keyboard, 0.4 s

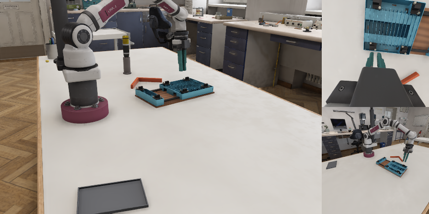R 103 339 1320, 6 99 -8, -81 1 -58, 10. Camera 1186, 0 38 93, 100 0 0

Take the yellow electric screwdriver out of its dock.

> a40 r59 w31 q19 z27
